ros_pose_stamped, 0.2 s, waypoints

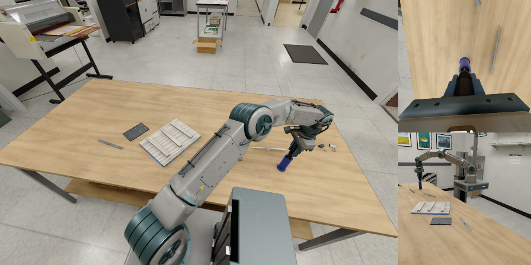R -430 -465 158, 1 0 -100, 20 -98 0, 29. Base. Head -80 47. Camera -63 71 785, 12 -67 -73, -98 -17 0
pose: {position: {x: -0.4303, y: -0.4654, z: 0.1579}, orientation: {x: 0.995, y: 0.102, z: 0.004, w: 0.001}}
gripper: {position: 0.0294}
base: {forward: 0.0000, left: 0.0000, turn_left: 0.000}
head: {pan: -1.395, tilt: 0.816}

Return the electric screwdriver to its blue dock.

pose: {position: {x: -0.4300, y: -0.4658, z: 0.1565}, orientation: {x: 0.995, y: 0.102, z: 0.002, w: -0.001}}
gripper: {position: 0.0195}
